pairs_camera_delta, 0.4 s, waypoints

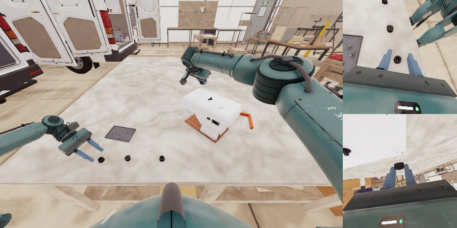R 173 -186 636, 46 20 86, -72 -49 50, 24. L -336 180 509, 73 65 21, -34 61 -71, 42. Base. Head 0 40. Camera 517, 0 -77 -64

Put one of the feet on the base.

R: position x=+2 y=+15 z=+21 rotation rx=+1.5 ry=+1.3 rz=-6.0 grip=-22 | L: position x=+0 y=+4 z=+3 rotation rx=-0.1 ry=-0.5 rz=+0.1 | base forward=+0 left=+0 turn_left=+0.0
